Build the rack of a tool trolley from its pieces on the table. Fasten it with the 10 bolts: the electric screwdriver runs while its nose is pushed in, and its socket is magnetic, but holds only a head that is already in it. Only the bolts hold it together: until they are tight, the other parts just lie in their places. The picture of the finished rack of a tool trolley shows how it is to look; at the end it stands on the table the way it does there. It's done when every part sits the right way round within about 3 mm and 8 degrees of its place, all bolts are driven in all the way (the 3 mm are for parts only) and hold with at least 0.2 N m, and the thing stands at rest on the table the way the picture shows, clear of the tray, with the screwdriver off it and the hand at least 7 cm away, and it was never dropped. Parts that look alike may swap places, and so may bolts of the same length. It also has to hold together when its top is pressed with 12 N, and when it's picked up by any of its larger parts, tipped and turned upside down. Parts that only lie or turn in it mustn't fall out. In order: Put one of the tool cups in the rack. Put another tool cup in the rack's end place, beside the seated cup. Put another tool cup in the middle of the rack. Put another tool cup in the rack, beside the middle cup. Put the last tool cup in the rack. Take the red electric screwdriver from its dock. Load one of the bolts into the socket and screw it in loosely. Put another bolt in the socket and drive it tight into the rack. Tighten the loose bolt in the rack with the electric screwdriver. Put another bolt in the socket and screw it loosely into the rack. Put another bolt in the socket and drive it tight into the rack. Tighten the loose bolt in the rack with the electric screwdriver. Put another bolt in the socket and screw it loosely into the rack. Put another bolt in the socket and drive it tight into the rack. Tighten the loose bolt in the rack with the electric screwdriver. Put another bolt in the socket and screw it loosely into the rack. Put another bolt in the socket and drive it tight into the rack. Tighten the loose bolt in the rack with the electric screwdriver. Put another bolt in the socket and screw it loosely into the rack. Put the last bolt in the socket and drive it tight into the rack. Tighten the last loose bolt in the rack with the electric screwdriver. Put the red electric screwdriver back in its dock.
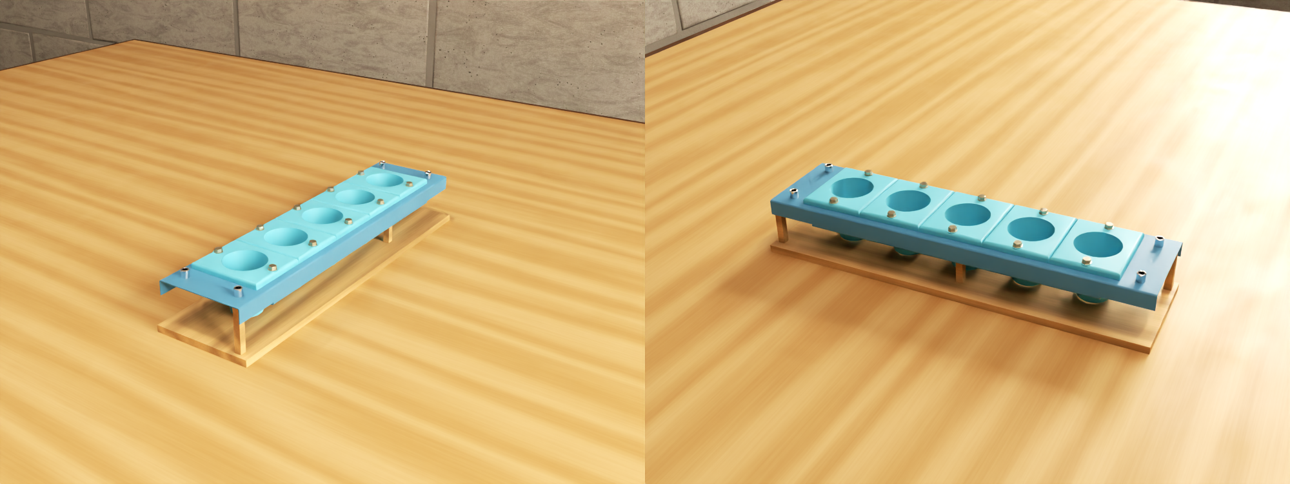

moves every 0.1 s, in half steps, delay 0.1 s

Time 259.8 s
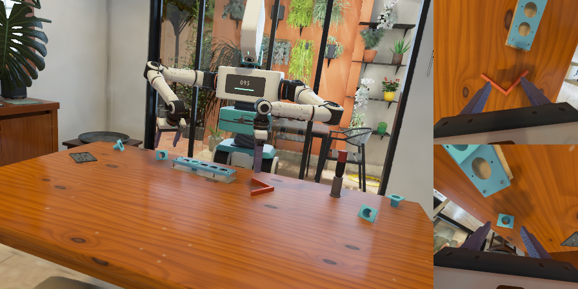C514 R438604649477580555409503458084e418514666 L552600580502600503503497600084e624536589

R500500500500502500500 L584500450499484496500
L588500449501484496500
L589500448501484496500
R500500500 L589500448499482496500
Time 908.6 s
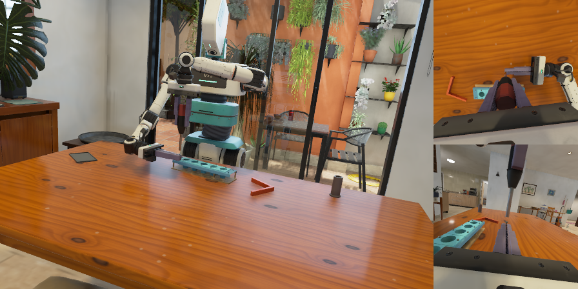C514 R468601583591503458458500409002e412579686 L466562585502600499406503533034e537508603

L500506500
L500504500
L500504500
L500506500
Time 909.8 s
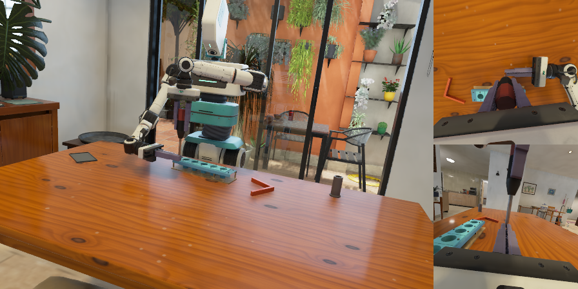C514 R468601583591503458458500409003e412579686 L466567585502600499406502533034e537510602

hold
L502502499
L500504500
L502508499
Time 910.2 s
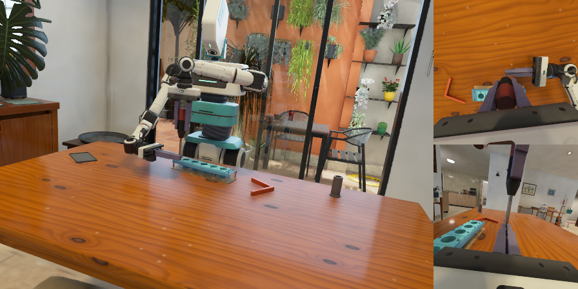C514 R468601583591503458458500409003e412579686 L466566585502600499406502533034e538510602

L502510499
L500510500
L500508500
hold
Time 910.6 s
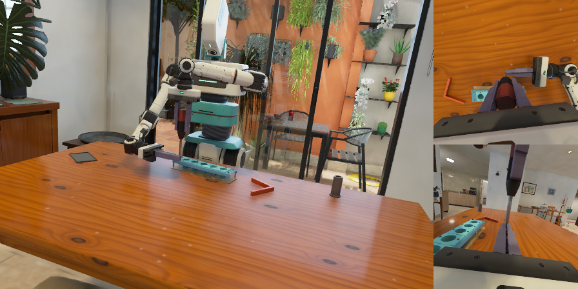C514 R468601583591503458458500409003e412579686 L466567585502600500406502533034e538511602

L502508499
R500492500499500498509 L504506501
R502494501499500498497
R500496500
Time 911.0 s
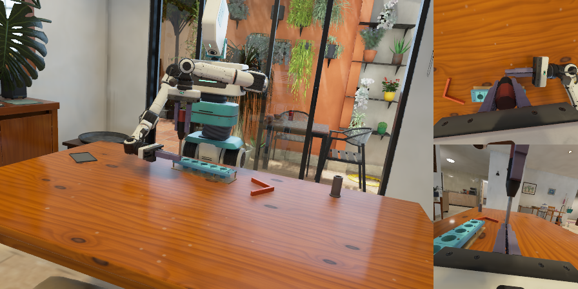C514 R468601583591503458458501409003e412579686 L466568585502600499406502533034e538511602

hold
R500496500498500499509
R500500500500500500500 L500498500500500500500
R500500500502500499497
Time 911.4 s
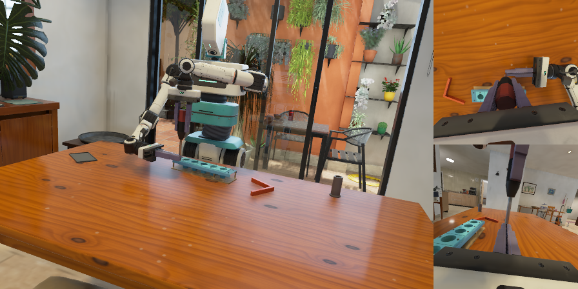C514 R468601583591503458458500409002e412579686 L466568585502600499406502533034e538511602

hold
R501500502
R501498502498500499509
hold
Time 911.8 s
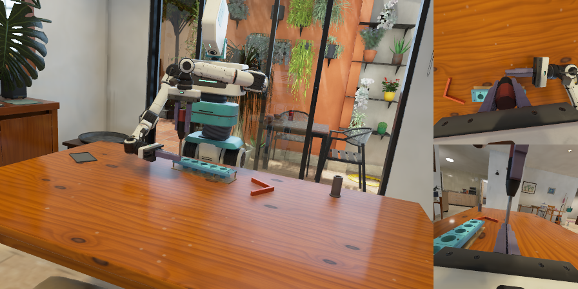C514 R468601583591504458458501409001e411579686 L466567584502600499406502533034e538511602

hold
hold
hold
hold
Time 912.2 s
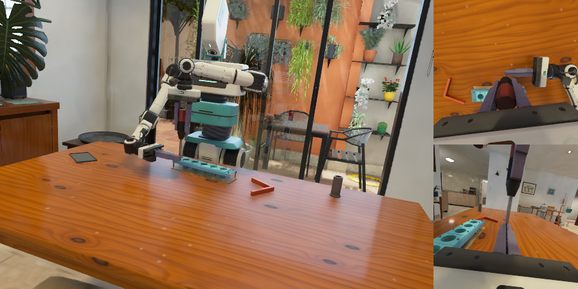C514 R468601583591503458458500409002e412579687 L466567584502600499406502533034e538511602

hold
R500498500500500500515
R500498500500500500514
L501498502
hold
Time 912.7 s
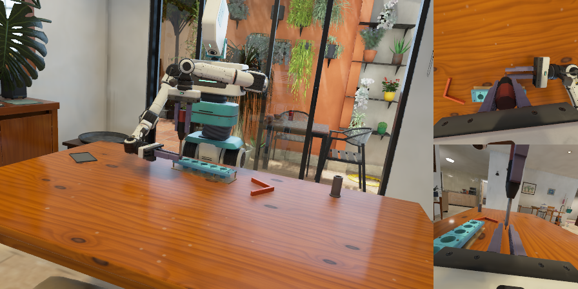C514 R468601582591503458458500409017e411579686 L466568584502600499406502533034e538511602

hold
hold
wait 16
L500496500
L500490500
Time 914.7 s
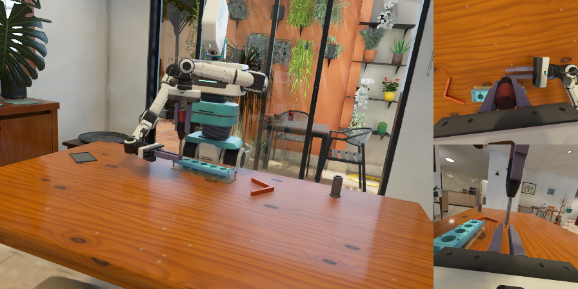C514 R468601583591503458458500409016e412579686 L466568585502600499406502533034e538511602

L501482502
L501472504
L500464506
L502470520
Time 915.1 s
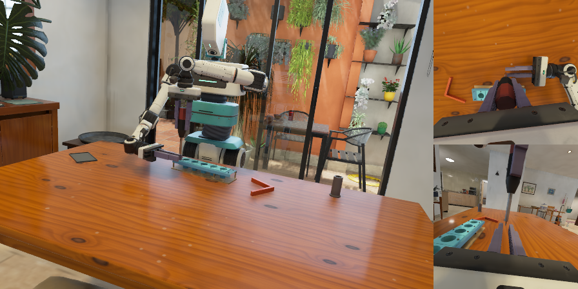C514 R468601583591503458458500409016e412579686 L466565585502600499406502533034e538509602

R501500502 L504484538
R499502511501500504500 L510498557
R498502523504500507500 L512508573
R496504545506500513500 L512514582
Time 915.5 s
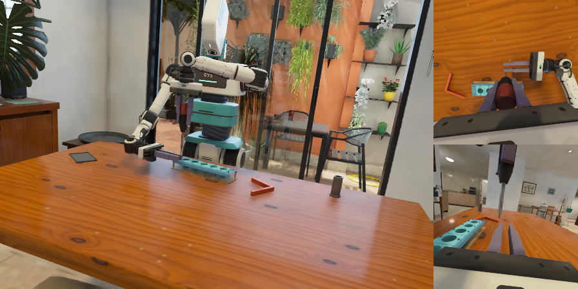C514 R467601584591505458458500409016e411579688 L467561593502600499406502533034e541508602

R493506564509500518500 L511516584
R493506572510500520500 L510516582
R495506572509498518500 L510516582
R493508571509498518500 L511518582
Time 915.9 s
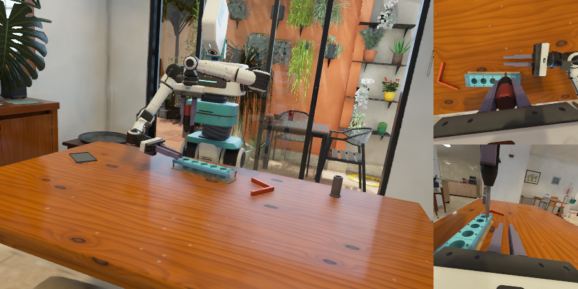C514 R466603596589519458457501410016e402580702 L470565611502600499406502533034e543510602

R492508569509498518500 L512518582
R491506571510500520500 L512518572
R490506575510500522500 L507520556
R492508575510498520500 L503522534
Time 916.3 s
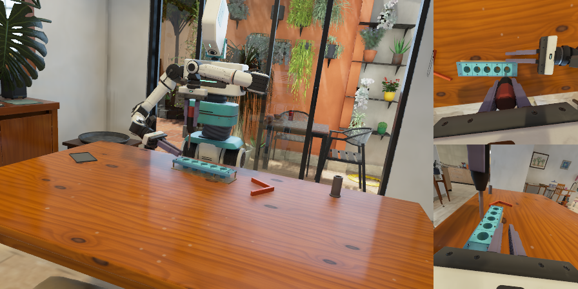C514 R464605612585535460457501410016e391576715 L473569628502600499406502533034e542512602

R493510571510498520497 L502522516
R495516555506498515509 L501518504
R495522535505498509500 L500512500
R497526518504500505497 L500506500
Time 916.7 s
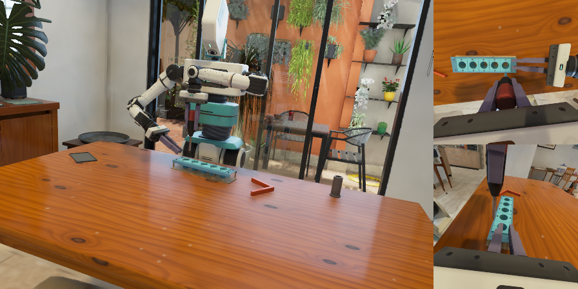C514 R462607627579550463458500409014e383568725 L473574633502600499406502533034e541515602

R500526506 L500502500
R501522502
R500516500
R499510498500498500497
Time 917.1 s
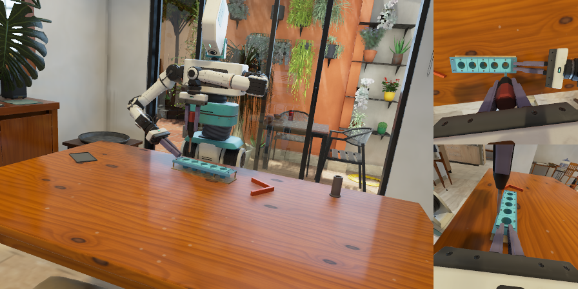C514 R461613629578552464457501410011e383568727 L473576633502600499406502533034e541516602

R499508498
R500508500500500500497
hold
hold
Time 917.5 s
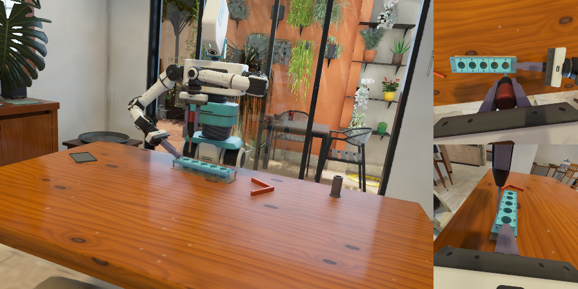C514 R461614629578551464458501409000e384569727 L473576633502600499406502533034e541516602

L499498498
hold
hold
L500498500
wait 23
L499500498
L499504496
L500506494
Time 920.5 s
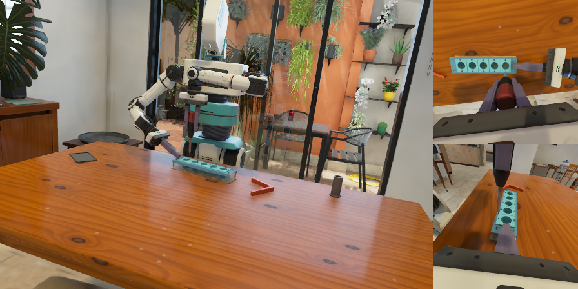C514 R462614629578551464458501409000e384569727 L473576633502600499406502533034e541516602

L501508496
L499508498
L498508501
L498508501
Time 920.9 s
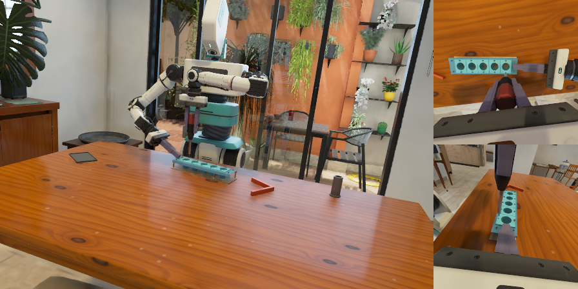C514 R462614629578551464458501409000e384569727 L473578632502600499406502533034e541517602

L500508500
L500506500
L499504498
L499502498
